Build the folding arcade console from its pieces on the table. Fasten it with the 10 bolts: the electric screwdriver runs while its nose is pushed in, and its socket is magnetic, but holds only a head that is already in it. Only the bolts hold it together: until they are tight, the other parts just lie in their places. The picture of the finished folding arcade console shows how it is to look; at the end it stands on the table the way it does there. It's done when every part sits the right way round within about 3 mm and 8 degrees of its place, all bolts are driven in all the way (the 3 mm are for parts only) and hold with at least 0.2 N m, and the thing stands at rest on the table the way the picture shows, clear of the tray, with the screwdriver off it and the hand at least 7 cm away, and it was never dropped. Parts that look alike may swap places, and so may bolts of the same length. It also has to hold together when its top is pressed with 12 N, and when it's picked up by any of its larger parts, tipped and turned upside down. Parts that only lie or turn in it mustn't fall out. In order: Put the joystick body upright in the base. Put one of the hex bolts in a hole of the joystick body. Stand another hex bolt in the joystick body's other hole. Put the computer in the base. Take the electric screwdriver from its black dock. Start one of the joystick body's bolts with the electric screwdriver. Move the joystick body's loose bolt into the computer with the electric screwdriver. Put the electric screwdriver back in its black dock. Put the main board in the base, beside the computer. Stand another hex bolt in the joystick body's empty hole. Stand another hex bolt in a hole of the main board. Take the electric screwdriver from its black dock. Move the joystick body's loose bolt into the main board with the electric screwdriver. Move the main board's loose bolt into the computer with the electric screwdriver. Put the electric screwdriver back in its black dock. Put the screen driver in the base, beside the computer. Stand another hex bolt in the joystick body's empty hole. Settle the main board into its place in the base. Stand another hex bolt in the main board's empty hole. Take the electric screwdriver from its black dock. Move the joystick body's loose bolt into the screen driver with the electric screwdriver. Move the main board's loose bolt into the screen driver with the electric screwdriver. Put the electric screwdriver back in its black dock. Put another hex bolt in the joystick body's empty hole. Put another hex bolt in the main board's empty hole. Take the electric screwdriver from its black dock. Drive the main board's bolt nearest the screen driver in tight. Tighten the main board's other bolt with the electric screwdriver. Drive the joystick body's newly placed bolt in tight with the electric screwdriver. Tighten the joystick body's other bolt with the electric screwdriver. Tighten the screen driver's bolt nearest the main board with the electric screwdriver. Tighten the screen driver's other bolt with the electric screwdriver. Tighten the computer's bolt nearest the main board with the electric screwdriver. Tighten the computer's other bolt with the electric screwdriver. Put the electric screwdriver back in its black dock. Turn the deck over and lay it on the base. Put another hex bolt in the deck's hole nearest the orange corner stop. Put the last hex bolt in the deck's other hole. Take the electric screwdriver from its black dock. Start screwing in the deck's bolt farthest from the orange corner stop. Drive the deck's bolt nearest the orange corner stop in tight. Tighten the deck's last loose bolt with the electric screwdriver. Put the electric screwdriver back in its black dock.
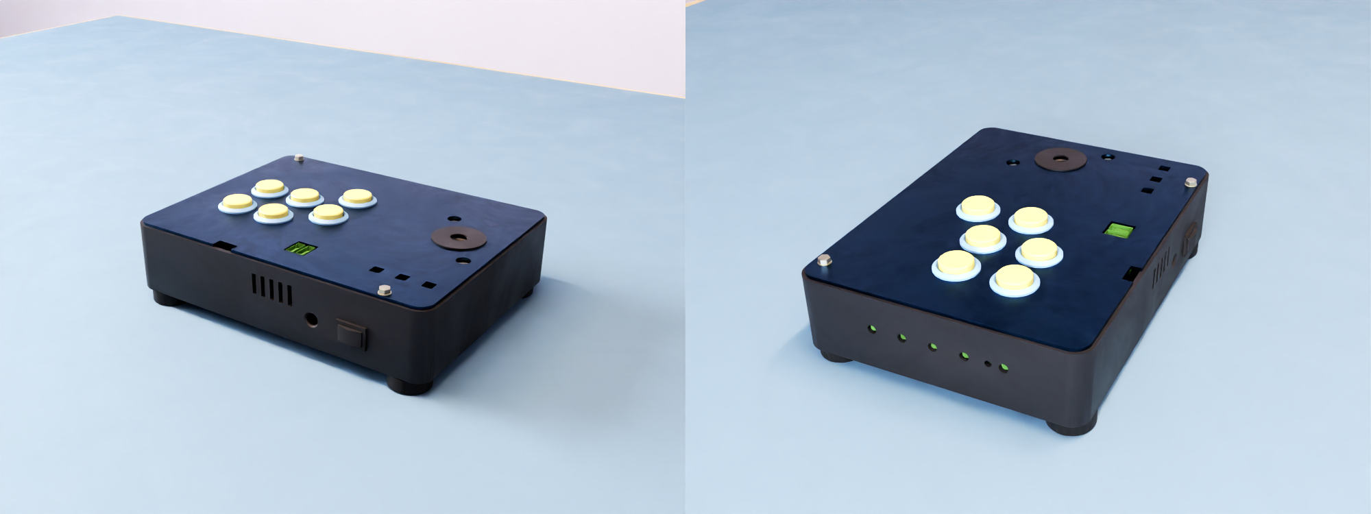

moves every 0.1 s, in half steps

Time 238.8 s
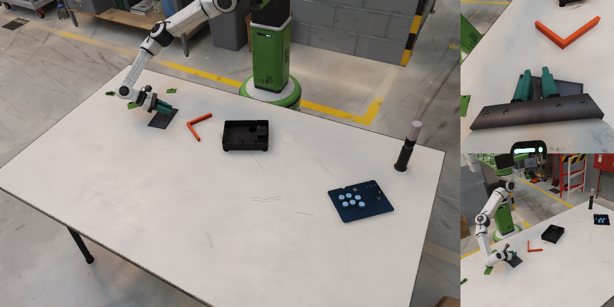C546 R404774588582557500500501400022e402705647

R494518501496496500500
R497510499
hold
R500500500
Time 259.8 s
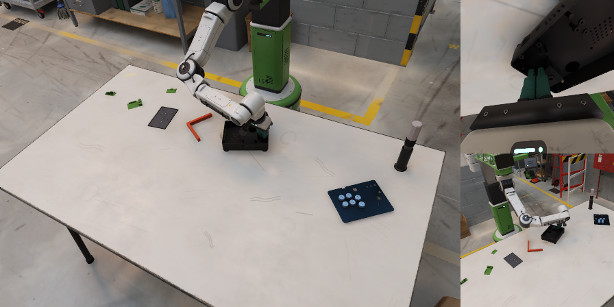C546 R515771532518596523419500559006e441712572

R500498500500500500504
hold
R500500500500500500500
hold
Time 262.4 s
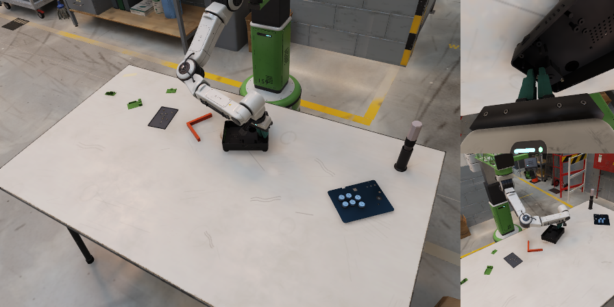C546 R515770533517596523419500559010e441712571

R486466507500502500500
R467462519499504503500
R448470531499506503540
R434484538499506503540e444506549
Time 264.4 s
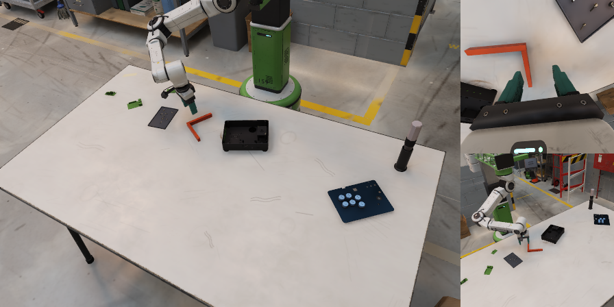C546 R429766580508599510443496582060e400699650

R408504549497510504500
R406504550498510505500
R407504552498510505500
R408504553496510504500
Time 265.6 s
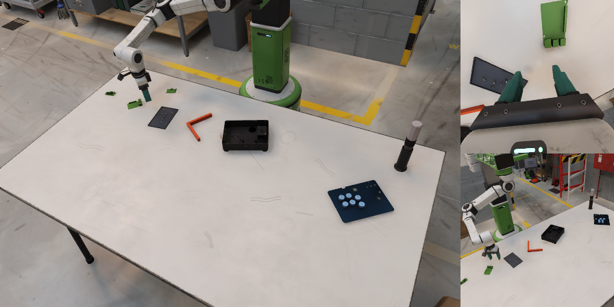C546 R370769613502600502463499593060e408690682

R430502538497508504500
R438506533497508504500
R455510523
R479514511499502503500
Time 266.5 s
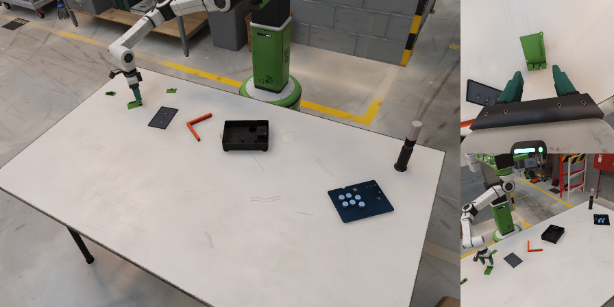C546 R359772619500600500467500595060e408691681

hold
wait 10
R500506500500500500492
R500518500
R501532502
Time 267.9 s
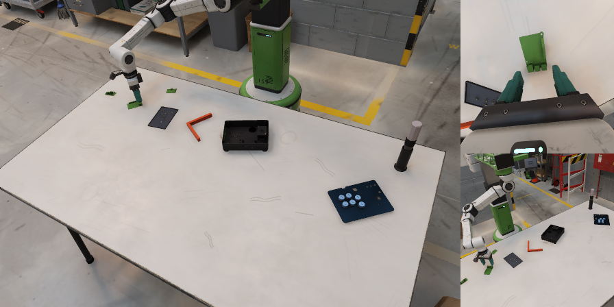C546 R359774619500600500467500595058e408691681

R501542502
R500542500
R499530498
R498516501
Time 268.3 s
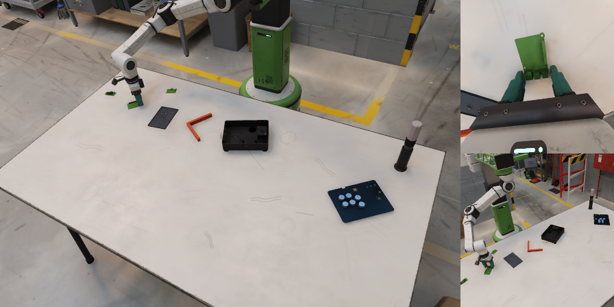C546 R358782619500600500467500595052e408695679

R500506500
hold
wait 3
R500500500500500500460
R500500500499500498460
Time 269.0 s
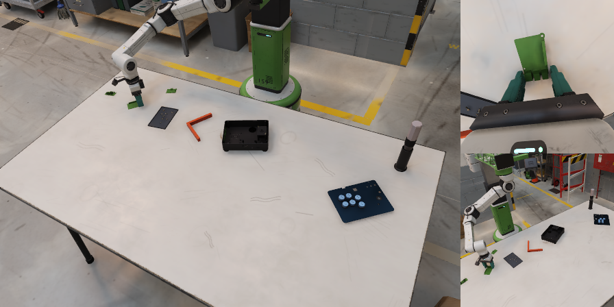C546 R358783619500600500467500595052e408696679

R500500500499500498460
R500498500500500500500
hold
R500500500500500500460
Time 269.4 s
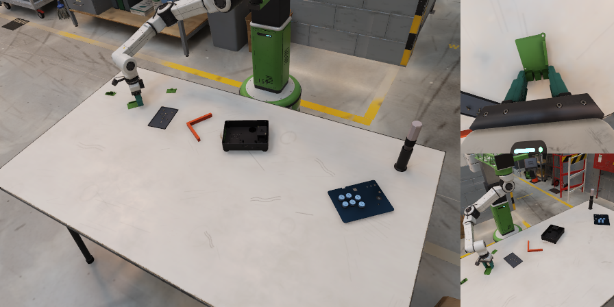C546 R358782619500600500467500595043e408696679

R500500500500500500490
R500500500500500500490
R500500500500500500490
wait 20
R500490500
R499478498
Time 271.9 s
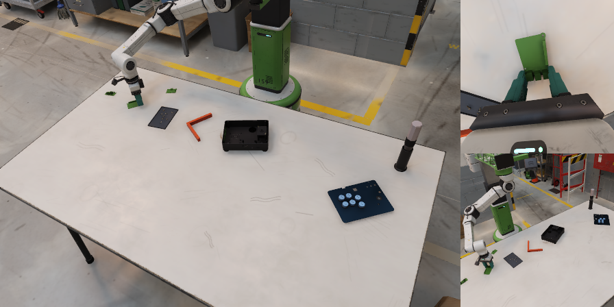C546 R358781619500600500467500595043e408696679

R499460498
R500448500e497478513
R500446500
R500452500
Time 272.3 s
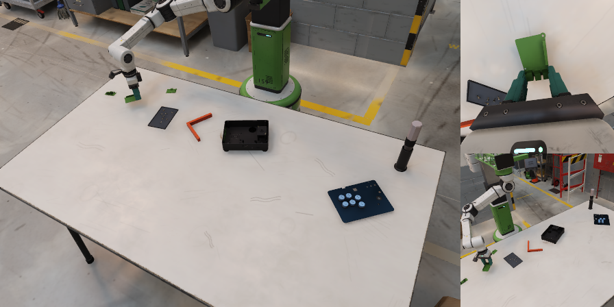C546 R358771619500600500467500595043e408691681

R498462501
R501474502
R503486501
hold
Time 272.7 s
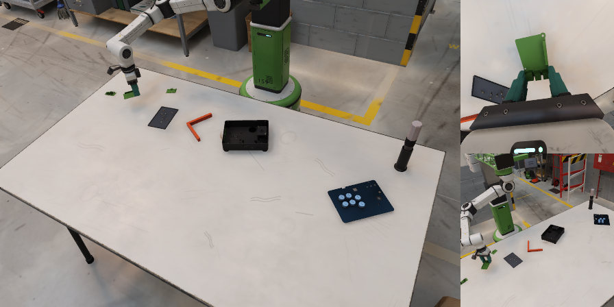C546 R358766619500600500468500595043e407688682

hold
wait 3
B500503500
B500510500
B499518500
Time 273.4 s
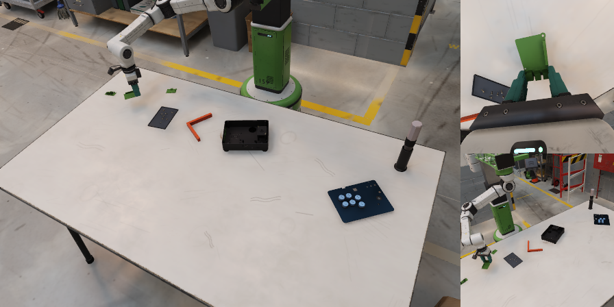C546 R360766618500600500468500595043e409688681

B499525500
B499533500
B499540500
B499546499
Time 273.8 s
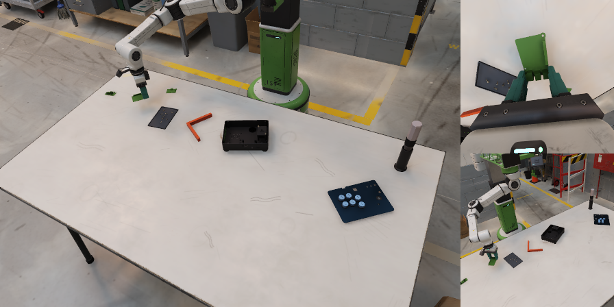C546 R373766611500600500468500595043e422688675

B498551499
B498556500
B498560500
B498563500
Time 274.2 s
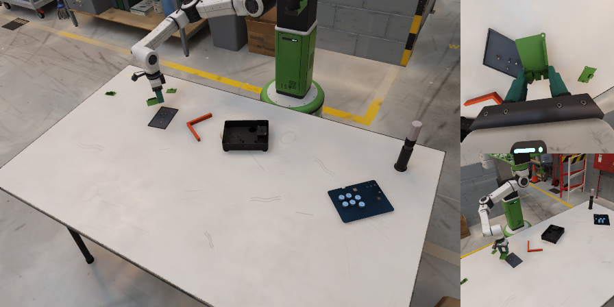C546 R394766600500600500468500595043e443688664

B498564500
B498564499
B498564499
B497562500
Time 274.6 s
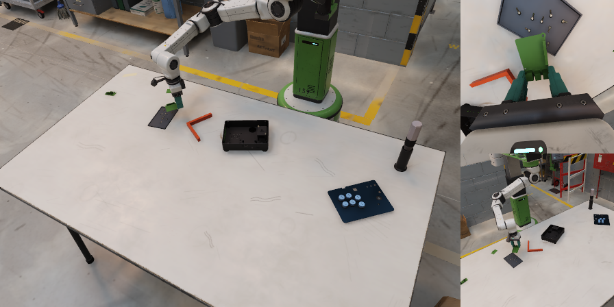C546 R420766587500600500468500595043e469688651

B498560500
B498556500
B498551500
B499545500
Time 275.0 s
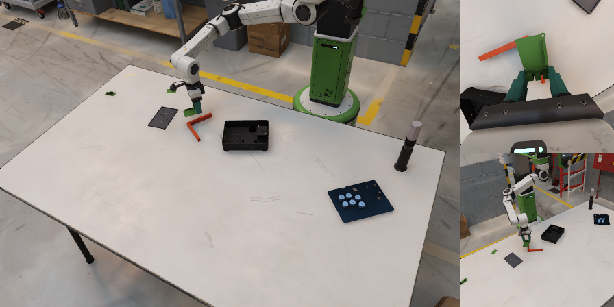C546 R442766576500600500468500595043e491688639

B499539500
B499532500
B499525499
B499517500
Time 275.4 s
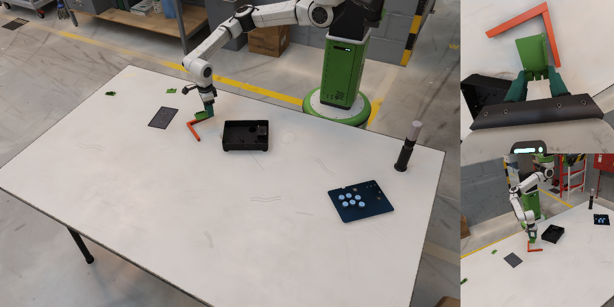C546 R455766569500600500468500595043e504688633

B500508500
R498500501
hold
hold
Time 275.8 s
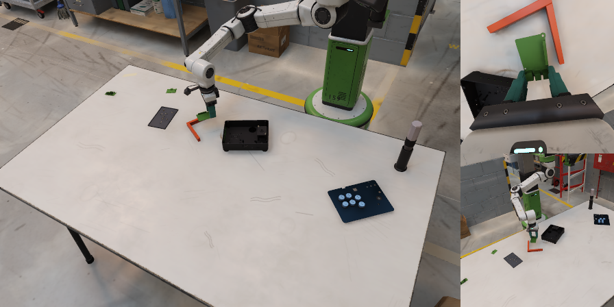C546 R456766568500600500468500595043e506688632

hold
hold
hold
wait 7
R508498494500502500500
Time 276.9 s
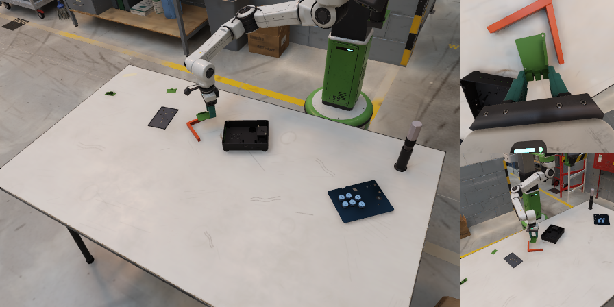C546 R456766568500600500468500595043e506688632

R520498487500506500500
R537498475500510500500
R552500465500516500500
R566498453500520500500
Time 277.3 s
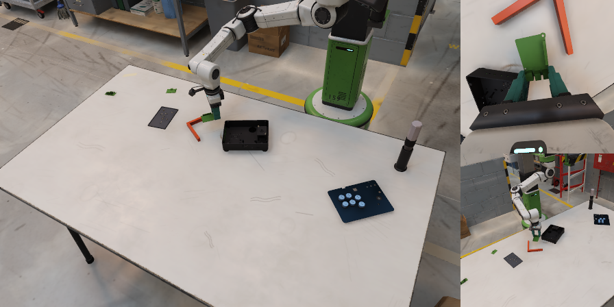C546 R463766563500600500475500597043e506688632

R573494445500522500500
R576494441499524498500
R577494445499524498500
R573496449500522500500e496522479
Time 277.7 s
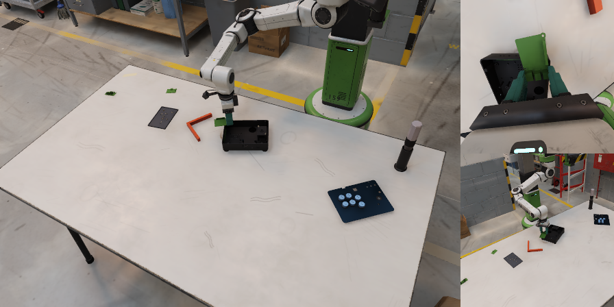C546 R479765551500600499492501600043e505690629

R564496454502520499500
R552500460499518498500
R542504468499514498500
R528510479500508500500
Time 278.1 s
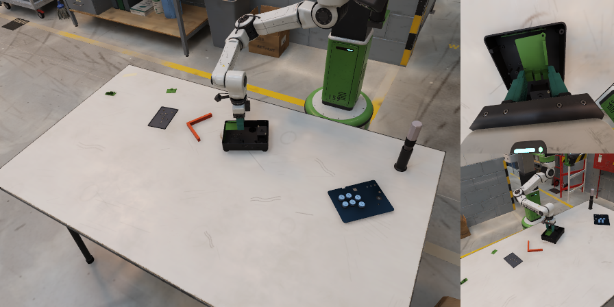C546 R491765543501600499506501600043e504695624

R512514489500504500500
R504512496
R502506499
hold
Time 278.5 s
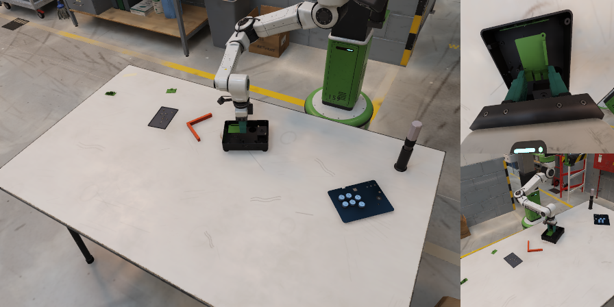C546 R493767541501600499507500600043e504696623

hold
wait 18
R500500500
R500512500
R499526503502502499500
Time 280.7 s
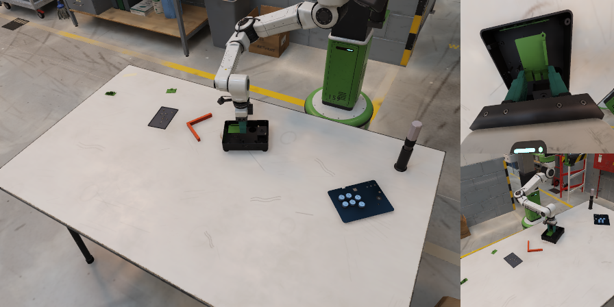C546 R493768541501600499507501600043e504697623

R499538503
R499540503
R499534503
R498524501
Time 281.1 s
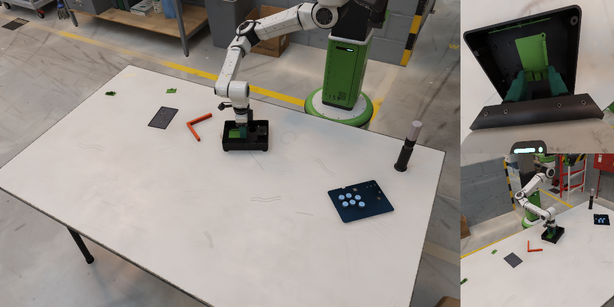C546 R493776542501600500508500600043e505700622

R500512500
R500504500
R501502502
hold
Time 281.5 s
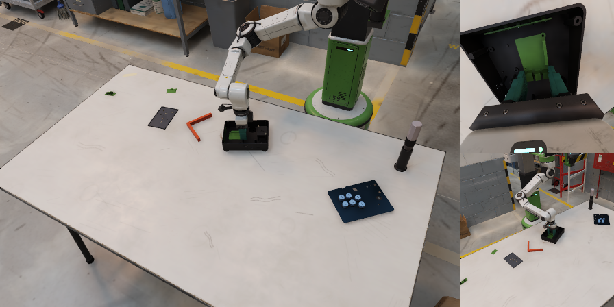C546 R493778542501600500508500600043e506701621

R500502500
hold
R500502500
hold
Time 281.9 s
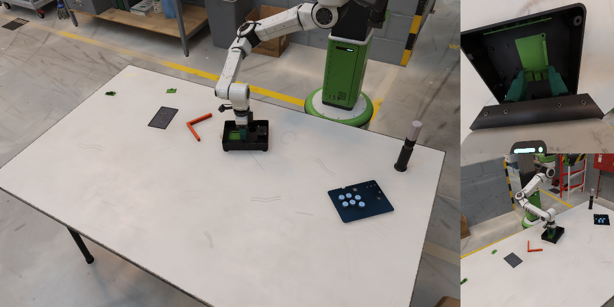C546 R492779542501600500508500600043e506701621

hold
hold
hold
hold
hold
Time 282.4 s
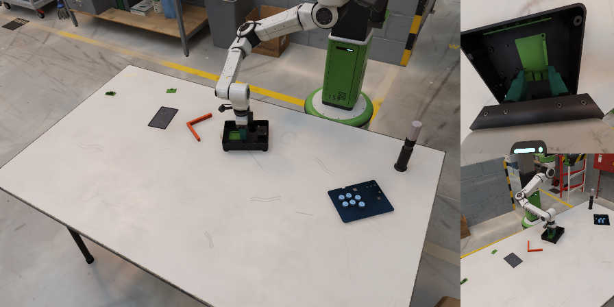C546 R492779542501600500508500600043e506701622

hold
hold
hold
hold
hold
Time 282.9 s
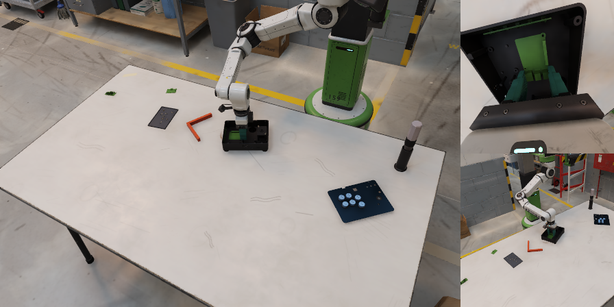C546 R492779542501600500508500600043e506701622

hold
hold
hold
hold
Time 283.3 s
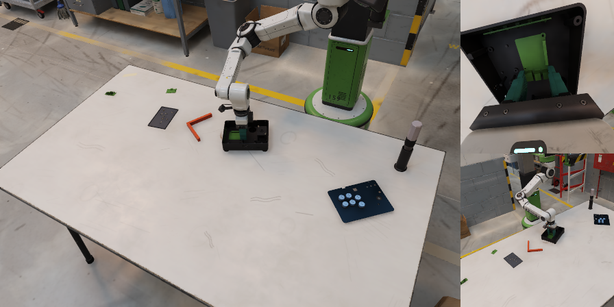C546 R492779542501600500508500600043e506701622

R500500500500500500514
R500500500500500500509
hold
hold
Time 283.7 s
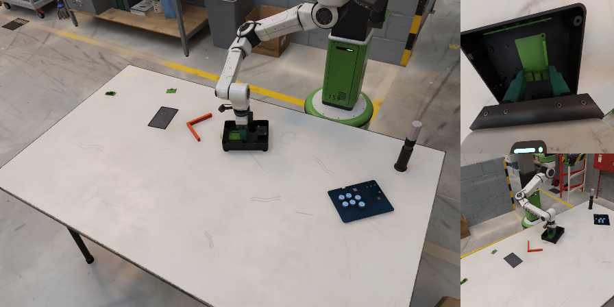C546 R492779542500600500508500600052e506701622

hold
hold
hold
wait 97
R500486500
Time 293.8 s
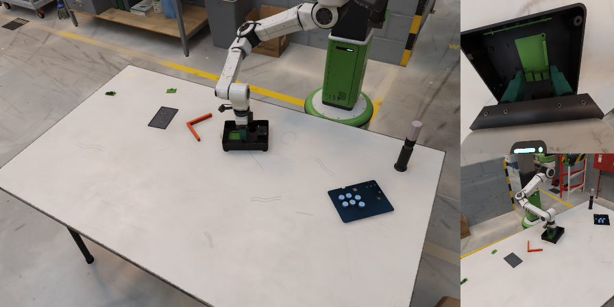C546 R492779542501600500508500600052e506701622

R500470500
R500458500
R504452498500498500500
R517444494500488500500
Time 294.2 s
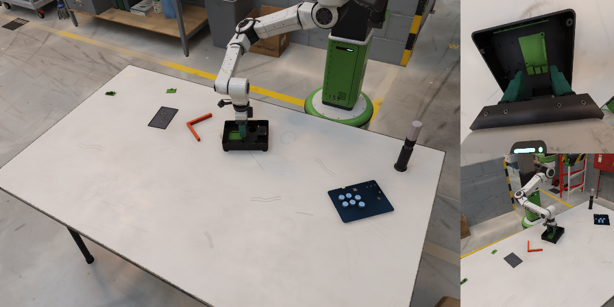C546 R493771542500600500508500600052e504697623

R532438488500476500506e487474497
R551450481500462500500
R568464475502452499500
R579472471502444499500
